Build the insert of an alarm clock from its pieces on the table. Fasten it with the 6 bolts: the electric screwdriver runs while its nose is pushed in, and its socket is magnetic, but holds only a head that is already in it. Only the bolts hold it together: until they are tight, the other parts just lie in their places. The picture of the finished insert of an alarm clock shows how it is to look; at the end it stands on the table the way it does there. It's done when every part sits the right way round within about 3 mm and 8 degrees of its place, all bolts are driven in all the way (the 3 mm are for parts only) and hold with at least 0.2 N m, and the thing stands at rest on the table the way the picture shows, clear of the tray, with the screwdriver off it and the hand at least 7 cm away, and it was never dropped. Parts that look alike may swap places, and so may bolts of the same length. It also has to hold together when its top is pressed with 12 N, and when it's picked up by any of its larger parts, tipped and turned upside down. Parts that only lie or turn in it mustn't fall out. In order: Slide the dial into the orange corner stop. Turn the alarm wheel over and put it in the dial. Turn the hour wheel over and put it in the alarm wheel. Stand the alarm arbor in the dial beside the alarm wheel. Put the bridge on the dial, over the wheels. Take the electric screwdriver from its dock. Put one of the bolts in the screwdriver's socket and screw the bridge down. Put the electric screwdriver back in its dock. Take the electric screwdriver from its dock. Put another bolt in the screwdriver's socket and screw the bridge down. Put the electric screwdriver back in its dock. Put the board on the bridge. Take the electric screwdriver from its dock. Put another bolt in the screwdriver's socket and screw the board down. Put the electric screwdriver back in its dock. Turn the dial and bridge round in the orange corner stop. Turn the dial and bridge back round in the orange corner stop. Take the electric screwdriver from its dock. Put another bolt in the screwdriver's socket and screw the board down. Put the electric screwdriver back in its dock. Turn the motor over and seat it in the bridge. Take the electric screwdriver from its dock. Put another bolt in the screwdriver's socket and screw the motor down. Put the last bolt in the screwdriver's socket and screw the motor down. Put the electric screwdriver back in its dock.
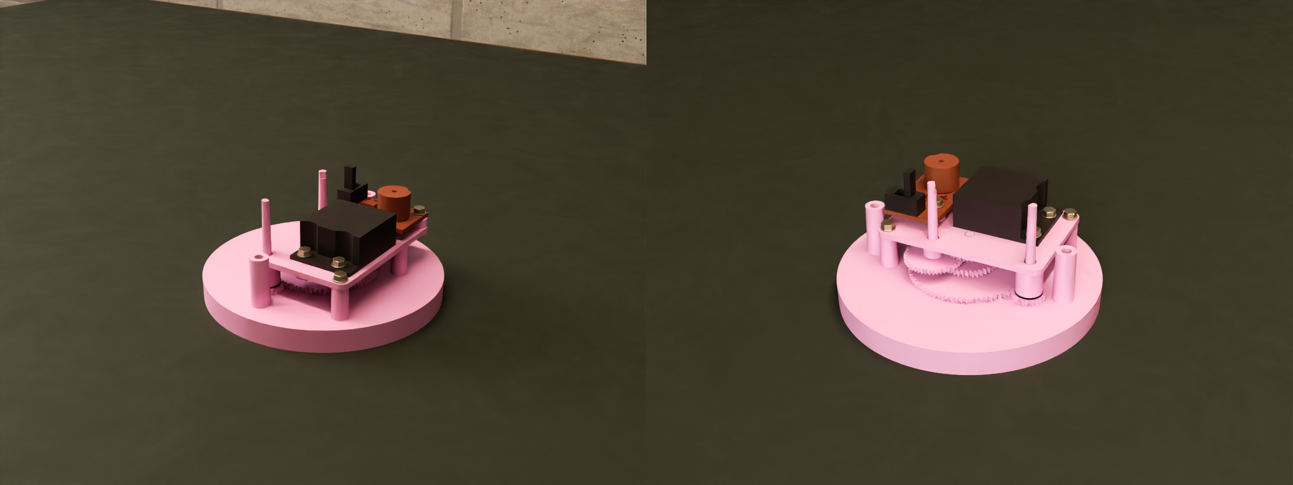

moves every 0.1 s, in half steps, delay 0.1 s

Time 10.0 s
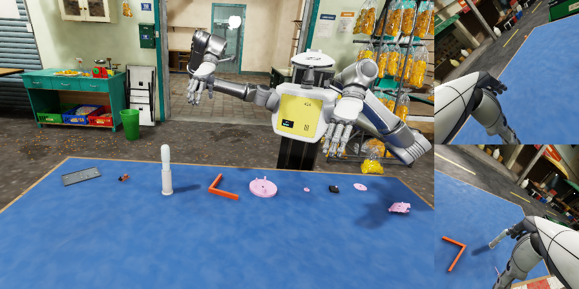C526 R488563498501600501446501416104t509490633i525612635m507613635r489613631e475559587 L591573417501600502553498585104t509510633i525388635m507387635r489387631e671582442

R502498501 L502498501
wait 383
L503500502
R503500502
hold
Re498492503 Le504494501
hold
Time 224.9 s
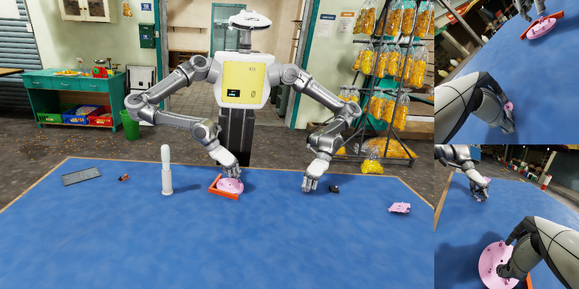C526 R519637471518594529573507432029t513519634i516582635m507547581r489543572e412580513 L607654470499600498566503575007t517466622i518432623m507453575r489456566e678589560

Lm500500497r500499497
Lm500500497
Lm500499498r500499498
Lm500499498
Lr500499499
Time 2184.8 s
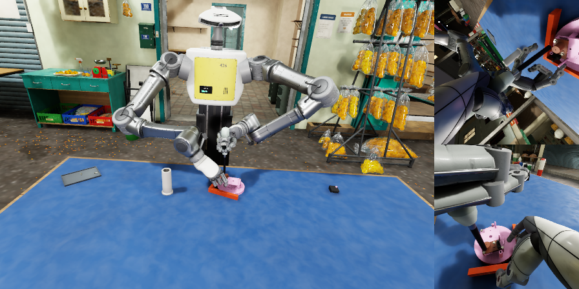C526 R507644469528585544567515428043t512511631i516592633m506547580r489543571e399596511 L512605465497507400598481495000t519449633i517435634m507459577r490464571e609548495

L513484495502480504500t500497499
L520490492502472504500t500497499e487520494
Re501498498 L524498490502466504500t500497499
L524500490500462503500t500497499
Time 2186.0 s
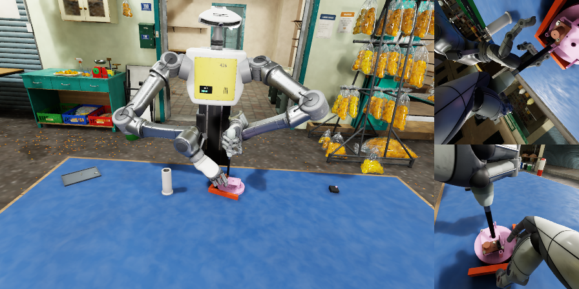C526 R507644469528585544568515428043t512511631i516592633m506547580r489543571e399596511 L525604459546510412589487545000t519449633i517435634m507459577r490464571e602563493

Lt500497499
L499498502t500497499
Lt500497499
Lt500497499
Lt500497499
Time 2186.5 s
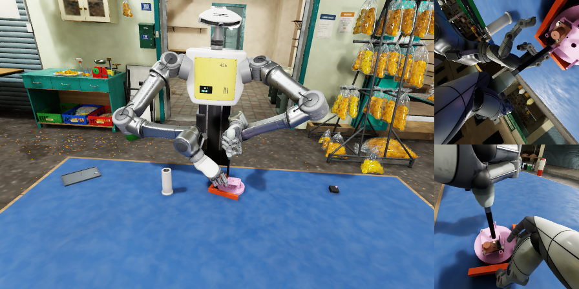C526 R507644469528585544568515428043t512511631i516592633m506547580r489543571e399596511 L525604459546510412589487544000t519449633i517435634m507459577r490464571e602563493

Lt500497499
Lt500497499
Lt500497499
Lt500497499
Lt500497499
Lt500497499
Lt500497499
Lt500497499
Lt500497499
Lt500497499
Lt500497499
Lt500497499
Lt500497499
Lt500497499
Lt500497499
Lt500497499
Lt500497499
Lt500497499
Lt500497499
Lt500497499
Lt500497499
Lt500497499
Lt500497499
Lt500497499
Lt500497499
Lt500497499
Lt500497499
Lt500497499
Lt500497499
Lt500497499
Lt500497499
Lt500497499
Lt500497499
Lt500497499
Lt500497499
Lt500497499
Lt500497499
Lt500497499
Lt500497499
Lt500497499
Lt500497499
Lt500497499
Lt500497499
Lt500497499
Lt500497499
Lt500497499
Lt500497499
Lt500497499
Lt500497499
Lt500497499
Lt500497499
Lt500497499
Lt500497499
Lt500497499
Lt500497499
Lt500497499
Lt500497499
Lt500497499
Lt500497499
Lt500497499
Lt500497499
Lt500497499
Lt500497499
Lt500497499
Lt500497499
Lt500497499
Lt500497499
Lt500497499
Lt500497499
Lt500497499
Lt500497499
Lt500497499
Lt500497499
Lt500497499
Lt500497499
Lt500497499
Lt500497499
Lt500497499
Lt500497499
Lt500497499
Lt500497499
Lt500497499
Lt500497499
Lt500497499
Lt500497499
Lt500497499
Lt500497499
Lt500497499
Lt500497499
Lt500497499
Lt500497499
Lt500497499
Lt500497499
Lt500497499
Lt500497499
Lt500497499
Lt500497499
Lt500497499
Lt500497499
Lt500497499
Lt500497499
Lt500497499
Lt500497499
Lt500497499
Lt500497499
Lt500497499
Lt500497499
Lt500497499
Lt500497499
Lt500497499
Lt500497499
Lt500497499
Lt500497499
Lt500497499
Lt500497499
Lt500497499
Lt500497499
Lt500497499
Lt500497499
Lt500497499
Lt500497499
Lt500497499
Lt500497499
Lt500497499
Lt500497499
Lt500497499
Lt500497499
Lt500497499
Lt500497499
Lt500497499
Lt500497499
Lt500497499
Lt500497499
Lt500497499
Lt500497499
Lt500497499
Lt500497499
Lt500497499
Lt500497499
Lt500497499
Lt500497499
Lt500497499
Lt500497499
Lt500497499
Lt500497499
Lt500497499
Lt500497499
Lt500497499
L499500504t500497499
L499502504t500497499
L499506504t500497499e495500497
L498512503t500497499
L499514502t500497499
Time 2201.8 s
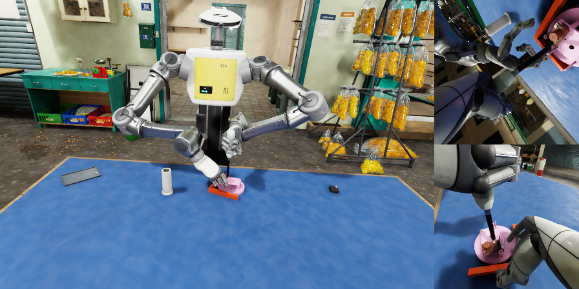C526 R507645469528585544567515428043t512511631i516592633m506547580r489543571e399596511 L525606460546510412589487544000t519449633i517435634m507459577r490464571e602563493

L499512502t500497499
L500508503t500497499
L502504504t500497499
Lt500497499
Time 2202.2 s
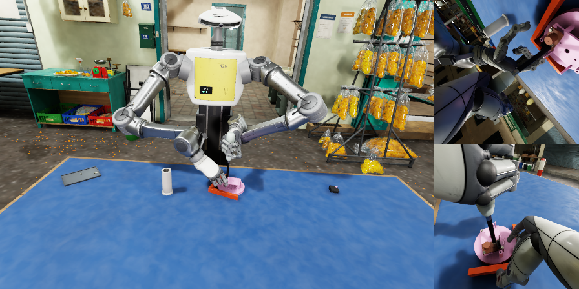C526 R507644469528585544567515428043t512511631i516592633m506547580r489543571e399597511 L524608460546510412589487544000t519449633i517435634m507459577r490464571e601565493

Lt500497499
L499498502t500497499
Lt500497499
Lt500497499
Lt500497499
Lt500497499
Lt500497499
Lt500497499
Lt500497499
Lt500497499
Lt500497499
Lt500497499
Lt500497499
Lt500497499
Lt500497499
Lt500497499
Lt500497499
Lt500497499
Lt500497499
Lt500497499
Lt500497499
Lt500497499
Lt500497499
Lt500497499
Lt500497499
Lt500497499
Lt500497499
Lt500497499
Lt500497499
Lt500497499
Lt500497499
Lt500497499
Lt500497499
Lt500497499
Lt500497499
Lt500497499
Lt500497499
Lt500497499
Lt500497499
Lt500497499
Lt500497499
Lt500497499
Lt500497499
Lt500497499
Lt500497499
Lt500497499
Lt500497499
Lt500497499
Lt500497499
Lt500497499
L498496503t500497499
Lt500497499
Lt500497499
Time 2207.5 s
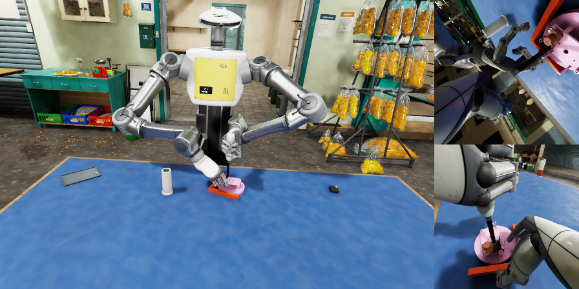C526 R507644469528585544568515428043t512511631i516592633m506547580r489543571e399597511 L524609460546510412589487544000t519449633i517435634m507459577r490464571e601566493

Lt500497499
Lt500497499
Lt500497499
Lt500497499
Lt500497499
Lt500497499
Lt500497499
Lt500497499
Lt500497499
Lt500497499
Lt500497499
Lt500497499
Lt500497499
Lt500497499
Lt500497499
Lt500497499
Lt500497499
Lt500497499
Lt500497499
Lt500497499
Lt500497499
Lt500497499
Lt500497499
Lt500497499
Lt500497499
Lt500497499
Lt500497499
Lt500497499
Lt500497499
Lt500497499
Lt500497499
Lt500497499
Lt500497499
Lt500497499
Lt500497499
Lt500497499
Lt500497499
Lt500497499
Lt500497499
Lt500497499
Lt500497499
Lt500497499
Lt500497499
Lt500497499
Lt500497499
Lt500497499
Lt500497499
Lt500497499
Lt500497499
Lt500497499
Lt500497499
Lt500497499
Lt500497499
Lt500497499
Lt500497499
Lt500497499
Lt500497499
Lt500497499
Lt500497499
Lt500497499
Lt500497499
Lt500497499
L500498503t500497499
L502498501t500497499
L502500501t500497499
Lt500497499
Lt500497499
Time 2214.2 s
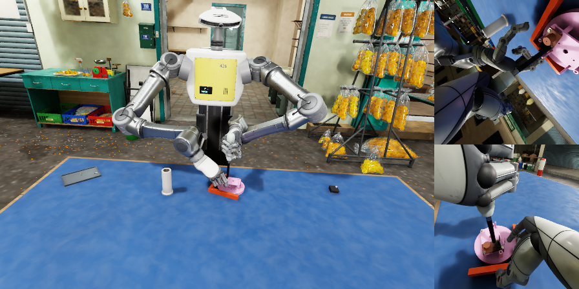C526 R507644469528585544568515428043t512511631i516592633m506547580r489543571e399597511 L525609460546510412589487544000t519449633i517435634m507459577r490464571e601566493

L499498504t500497499
Lt500497499
L498500503t500497499
Lt500497499
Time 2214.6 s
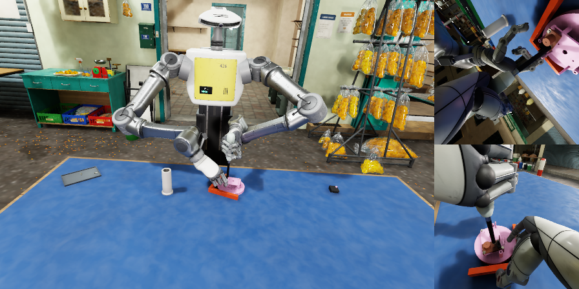C526 R507644469528585544568515428043t512511631i516592633m506547580r489543571e399597511 L525609460546510412589487544000t519449633i517435634m507459577r490464571e601566493

Lt500497499
Lt500497499
Lt500497499
Lt500497499
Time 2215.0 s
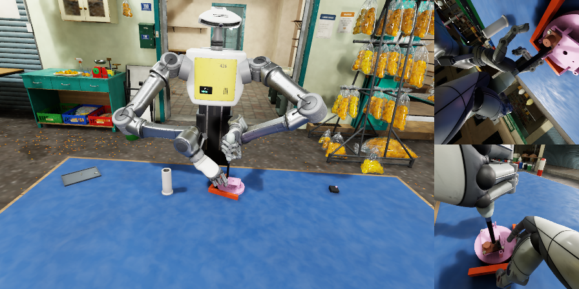C526 R507644469528585544568515428043t512511631i516592633m506547580r489543571e399597511 L524609460546511412589487544000t519449633i517435634m507459577r490464571e601566493

Lt500497499
Lt500497499
Lt500497499
Lt500497499
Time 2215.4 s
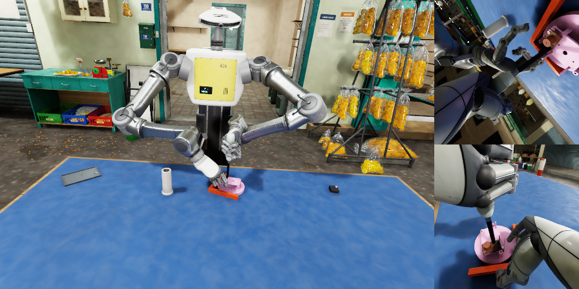C526 R507644469528585544568515428043t512511631i516592633m506547580r489543571e399597511 L524609460546511412589487544000t519449633i517435634m507459577r490464571e601566493

Lt500497499
Lt500497499
Lt500497499
Lt500497499
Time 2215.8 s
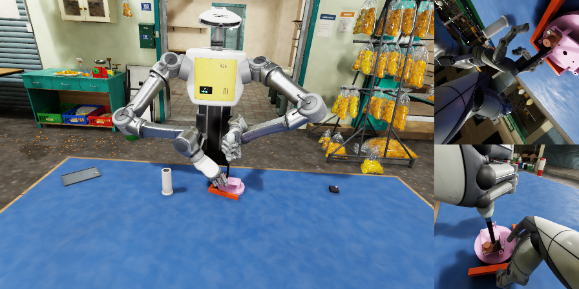C526 R507644469528585544568515428043t512511631i516592633m506547580r489543571e399597511 L524609460546511412589487544000t519449633i517435634m507459577r490464571e601566493

Lt500497499
Lt500497499
Lt500497499
Lt500497499
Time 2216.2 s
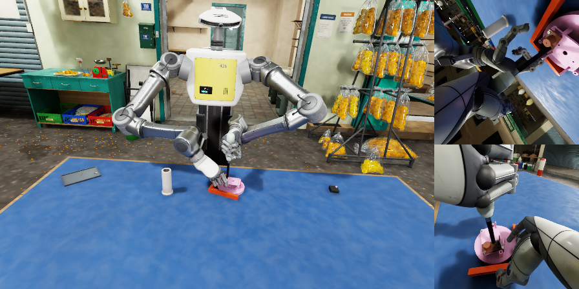C526 R507644469528585544568515428043t512511631i516592633m506547580r489543571e399597511 L524609460546511412589487544000t519449633i517435634m507459577r490464571e601566493

Lt500497499
Lt500497499
Lt500497499
Lt500497499
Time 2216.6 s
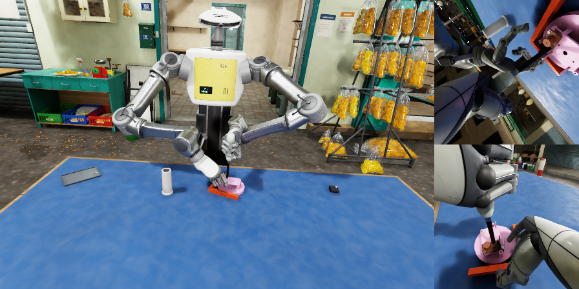C526 R507644469528585544568515428043t512511631i516592633m506547580r489543571e399597511 L524609460546511412589487544000t519449633i517435634m507459577r490464571e601566493

Lt500497499
Lt500497499
Lt500497499
Lt500497499
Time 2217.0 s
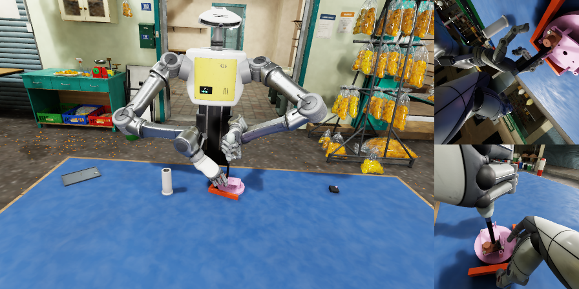C526 R507644469528585544568515428043t512511631i516592633m506547580r489543571e399597511 L524609460546511412589487544000t519449633i517435634m507459577r490464571e601566493

Lt500497499
Lt500497499
Lt500497499
Lt500497499
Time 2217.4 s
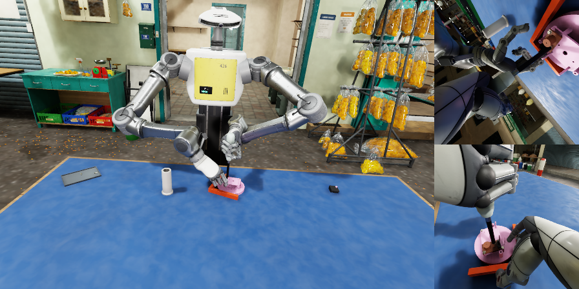C526 R507644469528585544568515428043t512511631i516592633m506547580r489543571e399597511 L524609460546511412589487544000t519449633i517435634m507459577r490464571e601566493

Lt500497499
Lt500497499
Lt500497499
Lt500497499
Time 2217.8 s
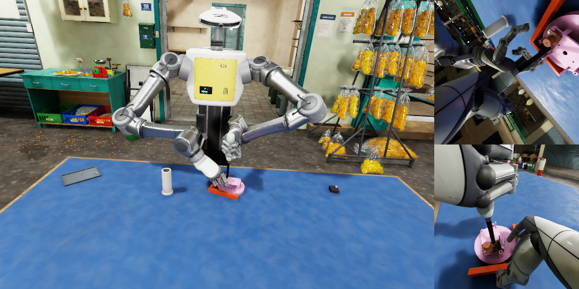C526 R507644469528585544568515428043t512511631i516592633m506547580r489543571e399597511 L524609460546511412589487544000t519449633i517435634m507459577r490464571e601566493

Lt500497499
Lt500497499
Lt500497499
Lt500497499
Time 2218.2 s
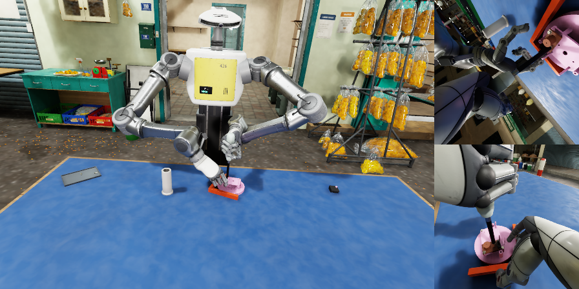C526 R507644469528585544568515428043t512511631i516592633m506547580r489543571e399597511 L524609460546511412589487544000t519449633i517435634m507459577r490464571e601566493

Lt500497499
Lt500497499
Lt500497499
Lt500497499
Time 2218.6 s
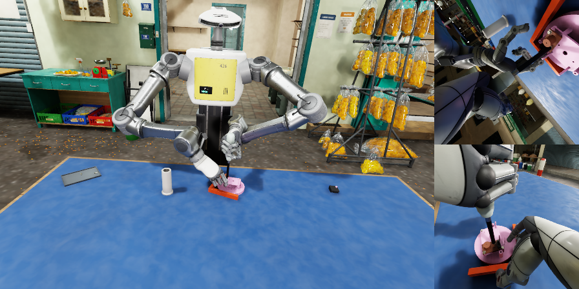C526 R507644469528585544568515428043t512511631i516592633m506547580r489543571e399597511 L524609460546511412589487544000t519449633i517435634m507459577r490464571e601566493

Lt500497499
Lt500497499
Lt500497499
Lt500497499
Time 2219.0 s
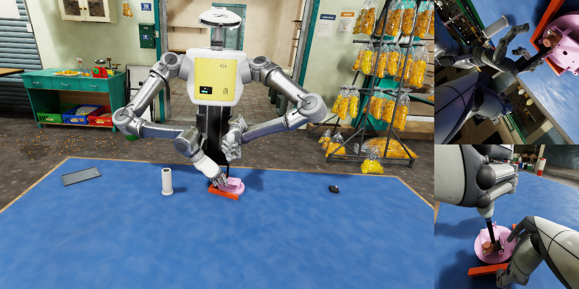C526 R507644469528585544568515428043t512511631i516592633m506547580r489543571e399597511 L524609460546511412589487544000t519449633i517435634m507459577r490464571e601566493

Lt500497499
Lt500497499
Lt500497499
Lt500497499
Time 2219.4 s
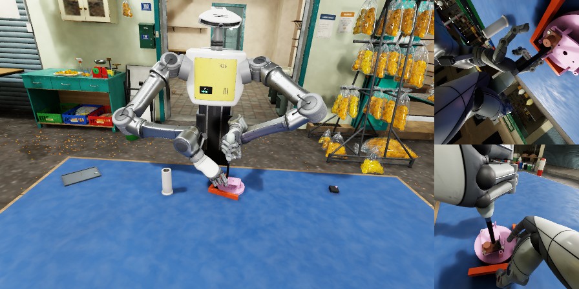C526 R507644469528585544568515428043t512511631i516592633m506547580r489543571e399597511 L524609460546511412589487544000t519449633i517435634m507459577r490464571e601566493

Lt500497499
Lt500497499
Lt500497499
Lt500497499
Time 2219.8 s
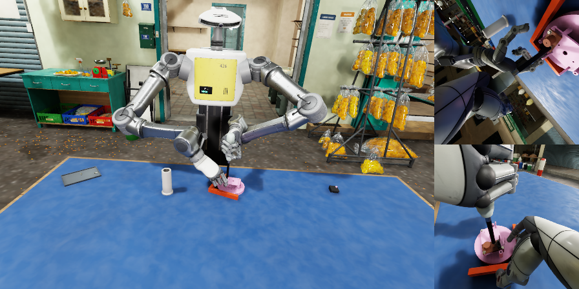C526 R507644469528585544568515428043t512511631i516592633m506547580r489543571e399597511 L524609460546511412589487544000t519449633i517435634m507459577r490464571e601566493

Lt500497499
Lt500497499
Lt500497499
Lt500497499
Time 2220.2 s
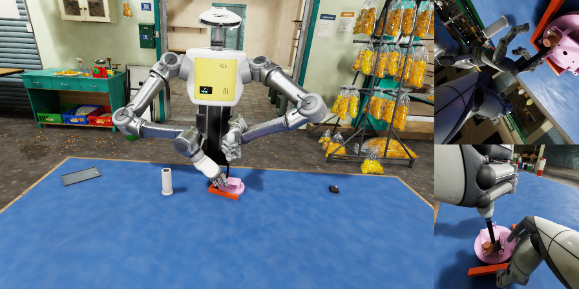C526 R507644469528585544568515428043t512511631i516592633m506547580r489543571e399597511 L524609460546511412589487544000t519449633i517435634m507459577r490464571e601566493

Lt500497499
Lt500497499
Lt500497499
Lt500497499
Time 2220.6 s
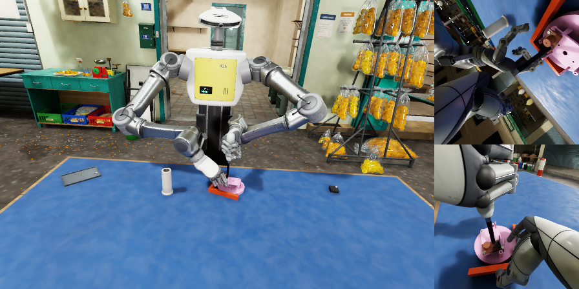C526 R507644469528585544568515428043t512511631i516592633m506547580r489543571e399597511 L524609460546511412589487544000t519449633i517435634m507459577r490464571e601566493

Lt500497499
Lt500497499
Lt500497499
Lt500497499
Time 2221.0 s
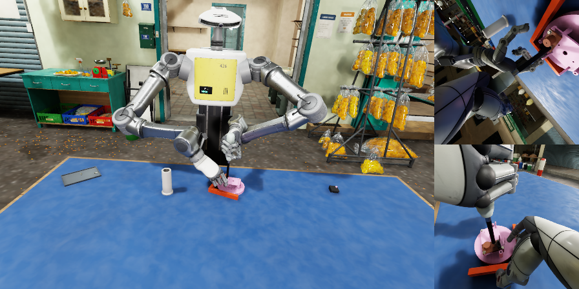C526 R507644469528585544568515428043t512511631i516592633m506547580r489543571e399597511 L524609460546511412589487544000t519449633i517435634m507459577r490464571e601566493

Lt500497499
Lt500497499
Lt500497499
Lt500497499
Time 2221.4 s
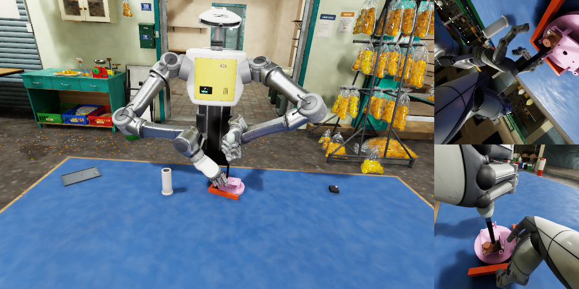C526 R507644469528585544568515428043t512511631i516592633m506547580r489543571e399597511 L524609460546511412589487544000t519449633i517435634m507459577r490464571e601566493

Lt500497499
Lt500497499
Lt500497499
Lt500497499
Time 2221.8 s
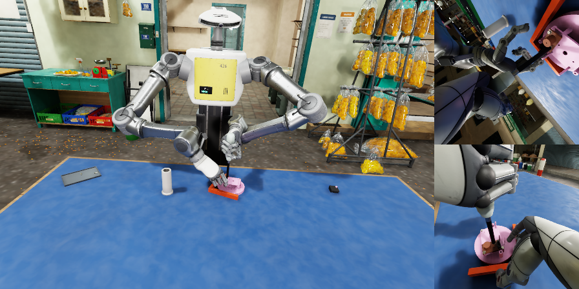C526 R507644469528585544568515428043t512511631i516592633m506547580r489543571e399597511 L524609460546511412589487544000t519449633i517435634m507459577r490464571e601566493

Lt500497499
Lt500497499
Lt500497499
Lt500497499
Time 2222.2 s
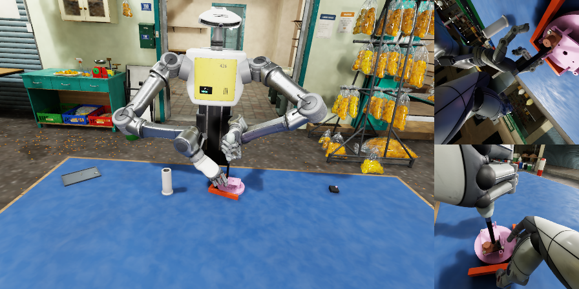C526 R507644469528585544568515428043t512511631i516592633m506547580r489543571e399597511 L524609460546511412589487544000t519449633i517435634m507459577r490464571e601566493

Lt500497499
L499498502t500497499
L499496502t500497499
L500496500t500497499
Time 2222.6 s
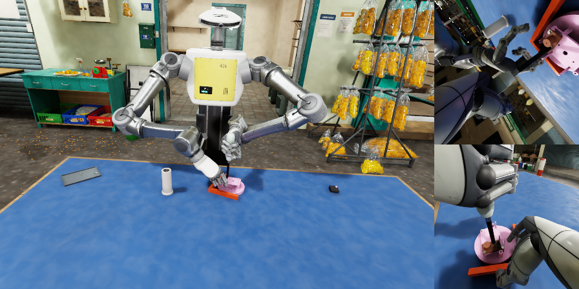C526 R507644469528585544568515428043t512511631i516592633m506547580r489543571e399597511 L524609460546511412589487544000t519449633i517435634m507459577r490464571e601566493

Lt500497499
L499498502t500497499
Lt500497499
L500500503t500497499
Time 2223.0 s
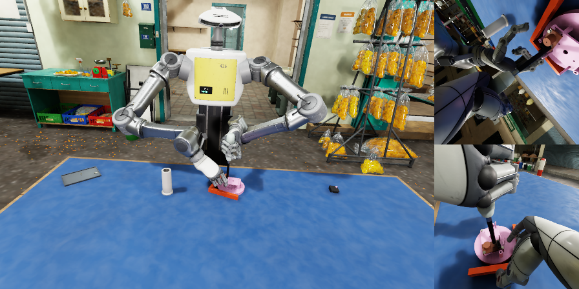C526 R507644469528585544568515428043t512511631i516592633m506547580r489543571e399597511 L524609460546511412589487544000t519449633i517435634m507459577r490464571e601566493

Lt500497499
Lt500497499
Lt500497499
Lt500497499
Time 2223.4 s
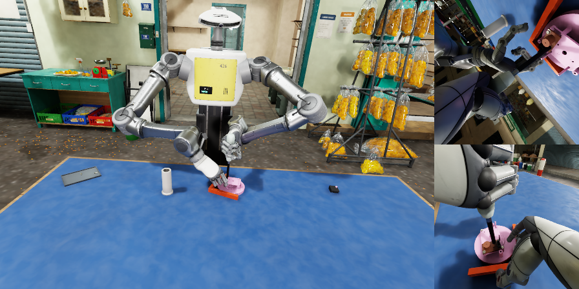C526 R507644469528585544568515428043t512511631i516592633m506547580r489543571e399597511 L525610460546510412589487544000t519449633i517435634m507459577r490464571e601566494

L499498504t500497499
Lt500497499
Lt500497499
Lt500497499
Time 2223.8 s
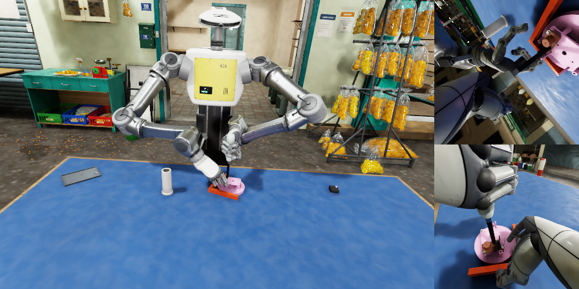C526 R507644469528585544568515428043t512511631i516592633m506547580r489543571e399597511 L525610460546510412589487544000t519449633i517435634m507459577r490464571e601566494

Lt500497499
Lt500497499
Lt500497499
Lt500497499
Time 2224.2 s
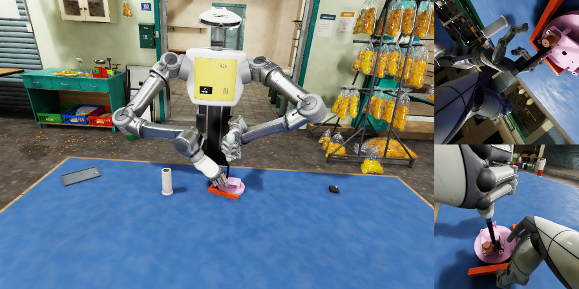C526 R507644469528585544568515428043t512511631i516592633m506547580r489543571e399597511 L525610460546510412589487545000t519449633i517435634m507459577r490464571e601566494

Lt500497499
Lt500497499
Lt500497499
Lt500497499
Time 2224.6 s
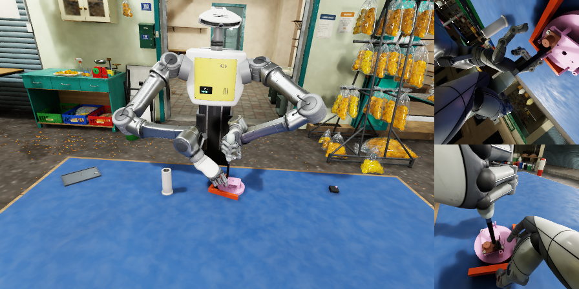C526 R507644469528585544568515428043t512511631i516592633m506547580r489543571e399597511 L525610460546510412589487545000t519449633i517435634m507459577r490464571e601566494

Lt500497499
Lt500497499
Lt500497499
Lt500497499
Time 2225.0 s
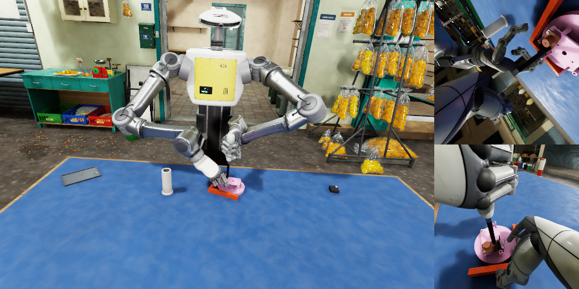C526 R507644469528585544568515428043t512511631i516592633m506547580r489543571e399597511 L525610460546510412589487545000t519449633i517435634m507459577r490464571e601566494

Lt500497499
Lt500497499
Lt500497499
Lt500497499
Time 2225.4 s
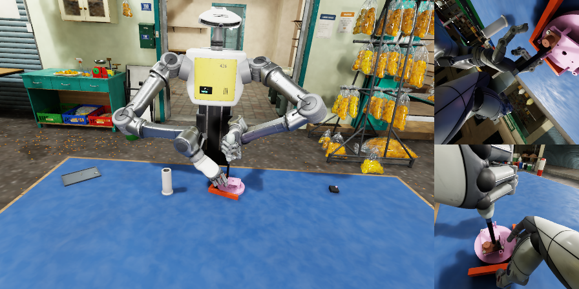C526 R507644469528585544568515428043t512511631i516592633m506547580r489543571e399597511 L525610460546510412589487545000t519449633i517435634m507459577r490464571e601566494

Lt500497499
Lt500497499
Lt500497499
Lt500497499
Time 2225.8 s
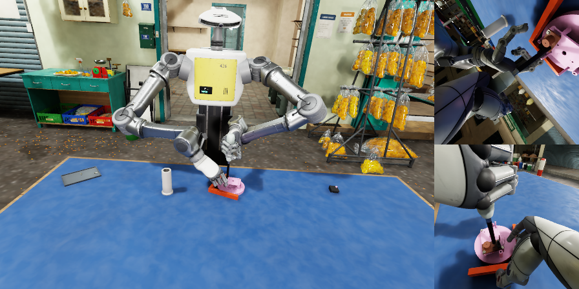C526 R507644469528585544568515428043t512511631i516592633m506547580r489543571e399597511 L525610460546510412589487545000t519449633i517435634m507459577r490464571e601566494

Lt500497499
Lt500497499
Lt500497499
Lt500497499
